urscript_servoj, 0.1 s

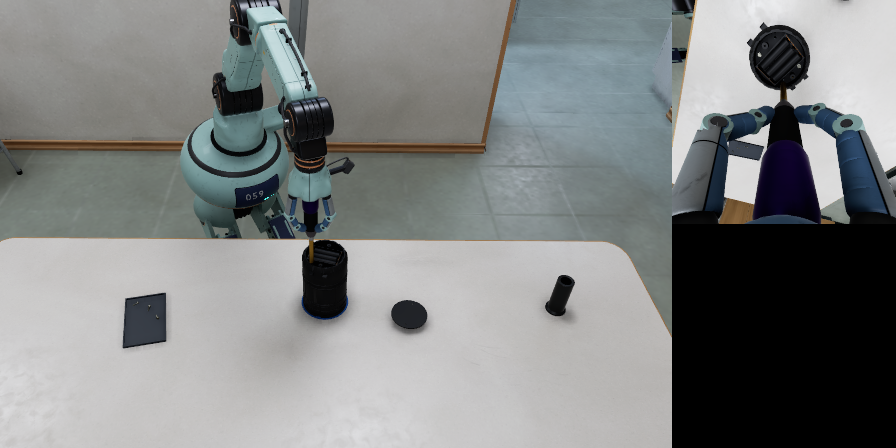R joints 11 22 72 1 75 20, 531 -106 281, 0 -1 -100, 85 -53 1, 21, tips 0 -19 146, 17 10 146, -15 9 146. Torso joints 205. Base. Camera 1341 -573 1109, -62 41 -66, 54 84 1
servoj([0.1963, 0.3895, 1.2650, 0.0216, 1.3047, 0.3563])
rq_move(217)
set_thumb([0.000, -0.019, 0.146])
set_index([0.017, 0.010, 0.146])
set_middle([-0.015, 0.009, 0.146])
set_torso([0.205])
set_base([0.000, 0.000, 0.0000])

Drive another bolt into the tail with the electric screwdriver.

servoj([0.1953, 0.3890, 1.2807, 0.0217, 1.2889, 0.3566])
rq_move(215)
set_thumb([0.002, 0.013, 0.125])
set_index([-0.020, -0.016, 0.109])
set_middle([0.016, -0.009, 0.121])
